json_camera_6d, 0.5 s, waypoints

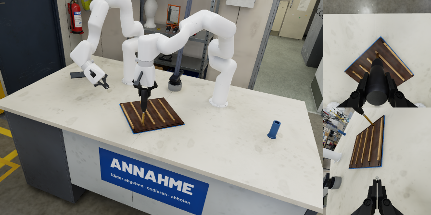R -347 -136 1511, 68 73 7, -73 68 -2, 2. L -87 -78 1239, -7 86 51, -93 -24 27, 35. Camera 805, 7 -85 -52
{"right": {"position": [-0.347, -0.136, 1.511], "rotation": [0.061, 0.040, -0.997, -0.731, 0.683, -0.017], "gripper": 0.002}, "left": {"position": [-0.087, -0.078, 1.239], "rotation": [-0.355, 0.460, -0.814, -0.932, -0.236, 0.274], "gripper": 0.035}}

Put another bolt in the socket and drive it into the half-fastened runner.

{"right": {"position": [-0.287, -0.089, 1.471], "rotation": [0.392, -0.496, -0.775, -0.481, 0.607, -0.632], "gripper": 0.000}, "left": {"position": [-0.087, -0.076, 1.242], "rotation": [-0.356, 0.462, -0.812, -0.932, -0.234, 0.276], "gripper": 0.000}}
